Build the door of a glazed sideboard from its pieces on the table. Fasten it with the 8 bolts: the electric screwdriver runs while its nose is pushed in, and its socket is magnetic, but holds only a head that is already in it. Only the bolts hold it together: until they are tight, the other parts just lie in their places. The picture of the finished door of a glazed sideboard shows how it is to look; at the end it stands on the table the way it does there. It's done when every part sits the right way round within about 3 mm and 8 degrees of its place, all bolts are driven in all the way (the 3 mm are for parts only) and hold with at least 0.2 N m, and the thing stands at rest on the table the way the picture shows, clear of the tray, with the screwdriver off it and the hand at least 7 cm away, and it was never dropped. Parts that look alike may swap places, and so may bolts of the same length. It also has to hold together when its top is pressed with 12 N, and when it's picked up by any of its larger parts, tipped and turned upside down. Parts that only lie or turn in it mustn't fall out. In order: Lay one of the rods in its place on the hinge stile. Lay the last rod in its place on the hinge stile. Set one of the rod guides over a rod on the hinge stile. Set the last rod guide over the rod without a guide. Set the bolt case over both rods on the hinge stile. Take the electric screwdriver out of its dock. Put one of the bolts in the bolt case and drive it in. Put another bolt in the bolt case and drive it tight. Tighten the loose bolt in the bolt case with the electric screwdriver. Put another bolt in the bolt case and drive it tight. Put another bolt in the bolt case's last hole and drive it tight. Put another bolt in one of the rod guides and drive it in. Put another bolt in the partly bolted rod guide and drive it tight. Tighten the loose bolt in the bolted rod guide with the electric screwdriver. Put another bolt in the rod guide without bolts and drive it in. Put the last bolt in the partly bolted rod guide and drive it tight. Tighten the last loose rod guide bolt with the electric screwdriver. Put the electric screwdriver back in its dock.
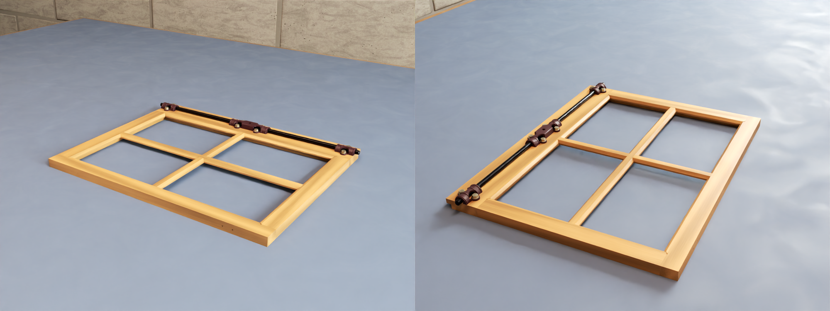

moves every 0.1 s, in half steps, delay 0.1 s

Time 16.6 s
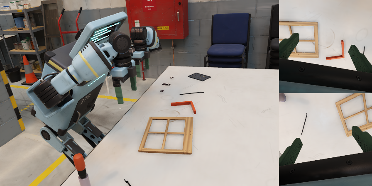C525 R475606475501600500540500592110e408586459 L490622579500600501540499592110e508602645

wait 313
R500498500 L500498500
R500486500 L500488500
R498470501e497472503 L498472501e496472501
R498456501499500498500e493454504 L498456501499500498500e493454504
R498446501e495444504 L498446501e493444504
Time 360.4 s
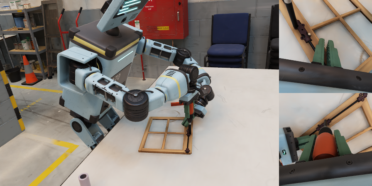C525 R541657514500600501442501419038e483612464 L536684533434556450440500580007e550621626

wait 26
R500504500
R500506500
R500508500
hold
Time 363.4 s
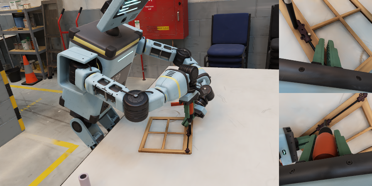C525 R541658514500600500442500419038e483612464 L536684533434556450440500580007e550621626

hold
R500508500
hold
hold
hold
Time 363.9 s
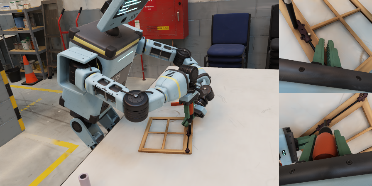C525 R541658514500600500442500419038e483612464 L536684533434556450440500580007e550621626

hold
R499508498
hold
R500508500
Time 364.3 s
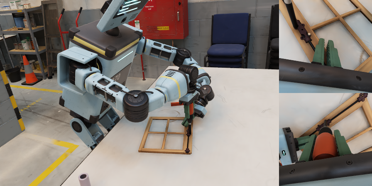C525 R541658514500600501442500419038e483612464 L536684533434556450440500580007e550621626

hold
R500508500
hold
hold
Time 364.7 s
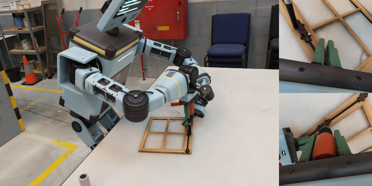C525 R541658514500600500442500419038e483612464 L536684533434556450440500580007e550621626

hold
R500508500
hold
hold
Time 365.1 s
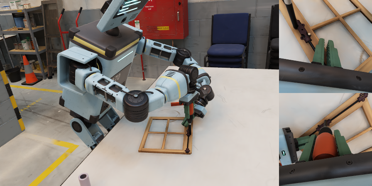C525 R541658514500600500442500419038e483612464 L536684533434556450440500580007e550621626

R499508498
hold
R500508500
R500508500
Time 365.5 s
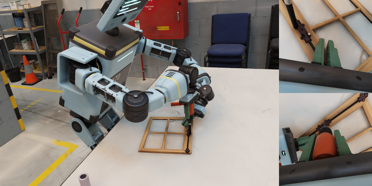C525 R541658514500600501442500419038e483612464 L536684533434556450440500580007e550621626

hold
hold
R500510500
hold
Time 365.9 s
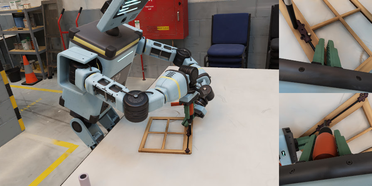C525 R541658514500600500442500419038e483612464 L536684533434556450440500580007e550621626

R500508500
hold
hold
hold
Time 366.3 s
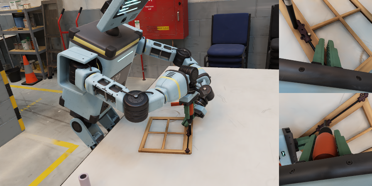C525 R541659514500600500442500419038e483612464 L536684533434556450440500580007e550621626

R499508498
hold
hold
R500508500
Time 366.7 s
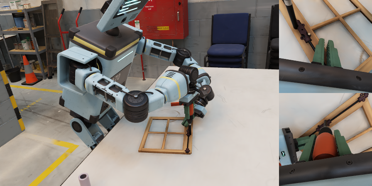C525 R541659514500600501442500419038e483612464 L536684533434556450440500580007e550621626

hold
R500510500
hold
R499508498
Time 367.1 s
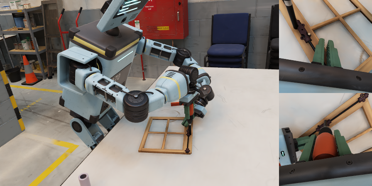C525 R541659514500600500442500419038e483612464 L536684533434556450440500580007e550621626

hold
hold
hold
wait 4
Re496530509
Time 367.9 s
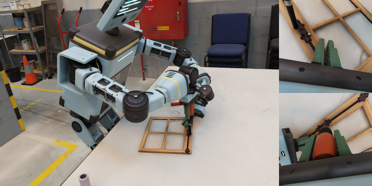C525 R541659514500600501442500419038e483612464 L536684533434556450440500580007e550621626

R500506500
R500504500
R500498500
R499496498
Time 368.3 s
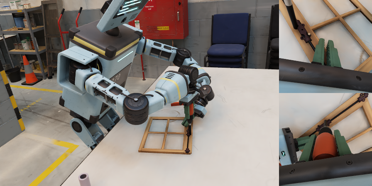C525 R541658514500600500442500419038e483615465 L536684533434556450440500580007e550621626

R499492498
R499488498
R498484501
R499488502
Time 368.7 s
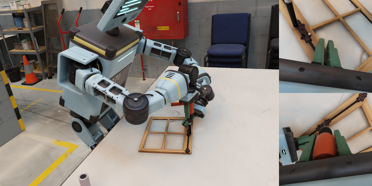C525 R541656514500600500442500419038e483614465 L536684533434556450440500580007e550621626

R500492506
R498496509e502490499
R497498511
R499498511e504484499
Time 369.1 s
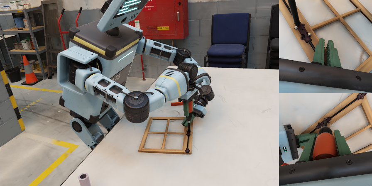C525 R541655516500600500442500419038e483613465 L536684533434556450440500580007e550620626

R497500511
R496500509
R497502511
R497500511
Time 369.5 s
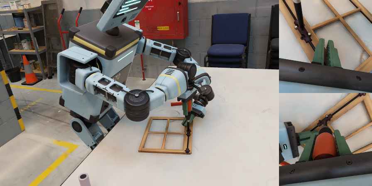C525 R540656518499600500442500419038e484612466 L536684533434556450440500580007e550620626

R496500509
R498500509
R499500511
R499500511
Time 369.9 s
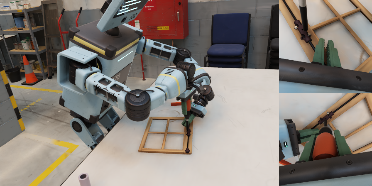C525 R539656521500600500442500419038e485612467 L536684533434556450440500580007e550620626

R501500510
R500500508
R500500506
hold
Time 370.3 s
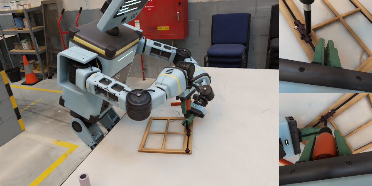C525 R539656522499600500442500419038e486612468 L536684533434556450440500580007e550620626

hold
R500498500
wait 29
R502502499
R502504499
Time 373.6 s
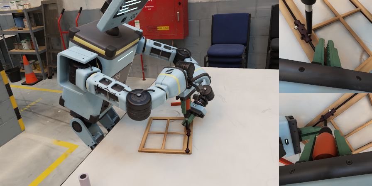C525 R539656523499600500442500419038e486613468 L536684533434556450440500580007e550620626

R502504499
R500504500
hold
hold
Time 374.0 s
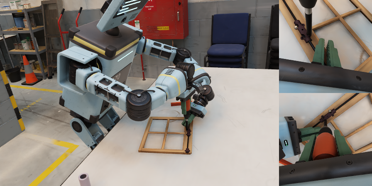C525 R539657523499600500442500419038e485613468 L536684533434556450440500580007e550620626

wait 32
R502500499
R502502499
R500506500
R500510500
R500512500
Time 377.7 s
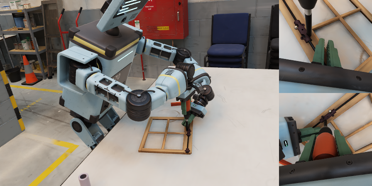C525 R539658523500600500442500419038e485613468 L536684533434556450440500580007e550620626

hold
hold
hold
R500506500
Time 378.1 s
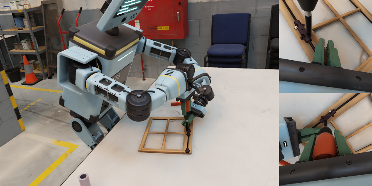C525 R539658523500600500442500419038e485614468 L536684533434556450440500580007e550620626

R500508500
hold
hold
hold
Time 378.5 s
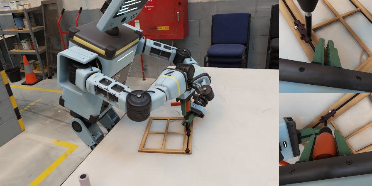C525 R539659523500600500442500419038e485614468 L536684533434556450440500580007e550620626

R500508500
hold
hold
R500508500
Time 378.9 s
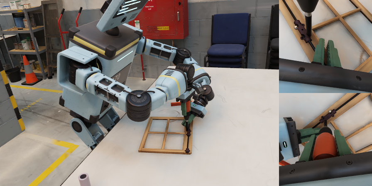C525 R539659523500600500442500419038e485614468 L536684533434556450440500580007e550620626

hold
hold
R500508500
hold
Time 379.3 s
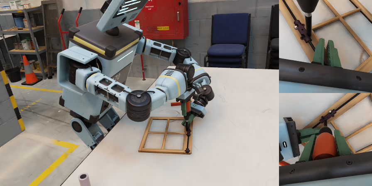C525 R539659523500600500442500418038e485614468 L536684533434556450440500580007e550620626

hold
hold
R500508500
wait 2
R500510500
hold
R500508500
hold
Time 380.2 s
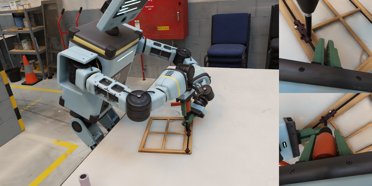C525 R539659523500600500442500419038e485614468 L536684533434556450440500580007e550620626

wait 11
Re495520505
hold
R501506498
R501502498
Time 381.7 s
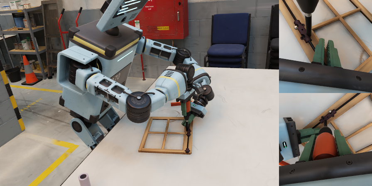C525 R539659523500600500442500419038e485616469 L536684533434556450440500580007e550620626

R501498498
R500494500
R500492500
R500488500e505484495
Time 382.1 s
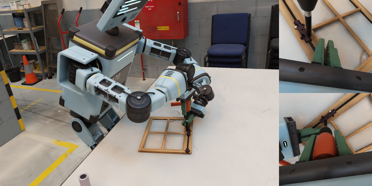C525 R539658523500600500442500419038e485615469 L536684533434556450440500580007e550620626

R502486499
R502488499e505478496
R502486501
R502488499
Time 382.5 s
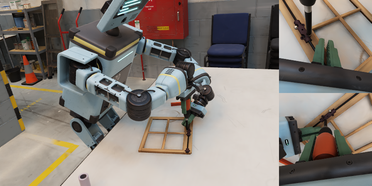C525 R539655523500600500442500419038e486611468 L536684533434556450440500580007e550620626

R502490499
R502488499
R500490500
R498490501
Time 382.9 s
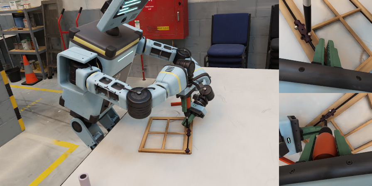C525 R539653523500600501442500419038e486610468 L536684533434556450440500580007e550621626

hold
hold
hold
hold
hold
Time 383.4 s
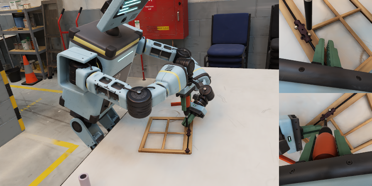C525 R539652523499600500442500419038e486610468 L536684533434556450440500580007e550621626

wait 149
R502492501 L499508502
R502480501e504482499 L497498503
R504468501e507462496 L501486502
R510462499 L509470502
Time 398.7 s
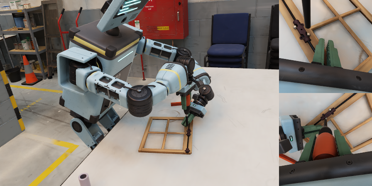C525 R540649523499600500442500419038e487606467 L536682533434557451440500580007e551619627

R514464498e509468504 L516458512501494498500
R512472499 L524444529503480497500
R506482498 L529432544505468495500
R502492499 L527424553507462494500
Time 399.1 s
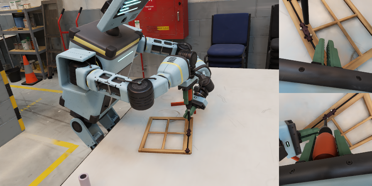C525 R542643522499600501442500419038e489601468 L541670539443560444430500571007e553610639

L524418556509458493500e500410598
L523416560511456493500
L522420565509454495500
L527428567510452497500
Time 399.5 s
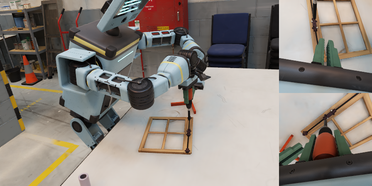C525 R542643522499600501442500419038e489601468 L547652552468567433410500543007e551590661

L532436570513448496500
L535446573514446498500e455408562
Re500498500 L533456576515444500500
L533470576515444500500
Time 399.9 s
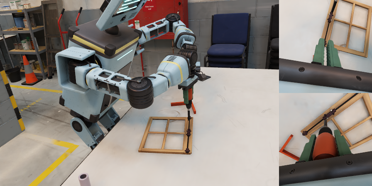C525 R543642522500600501442501419038e488599468 L554639568498573432400501503007e541571676

L530488579516444504500e456504560
L539480581515442502500e457528562
L539496589516438506500e462548556
L539500591517436508500e465550547
